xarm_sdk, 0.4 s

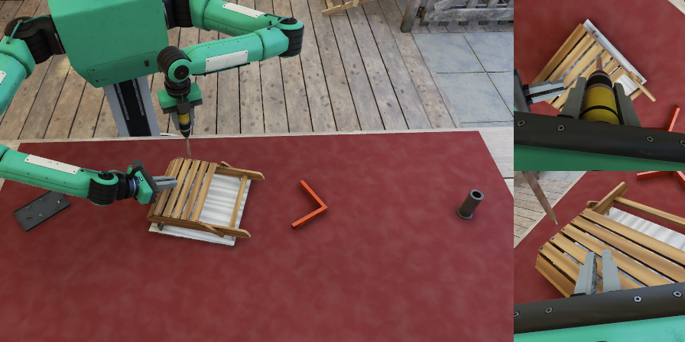R 577 8 123, -14 87 -48, 99 16 1, 8. L 493 93 257, 0 0 -100, 3 100 0, 34. Base. Camera 1401 -93 1136, -58 27 -77, 41 91 1
right.set_servo_cartesian([577.3, 7.7, 122.6, 178.8, -61.6, 100.3])
right.set_gripper_position(63)
left.set_servo_cartesian([493.0, 93.1, 257.4, -179.8, -0.2, 178.3])
left.set_gripper_position(263)
base.move(0.0, 0.0, 0.0)

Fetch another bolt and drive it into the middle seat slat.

right.set_servo_cartesian([597.9, 35.6, 100.5, 180.8, -55.3, 102.5])
right.set_gripper_position(70)
left.set_servo_cartesian([491.1, 109.0, 245.1, -180.1, -0.3, 178.3])
left.set_gripper_position(2)
base.move(-0.1, -0.1, 0.0)
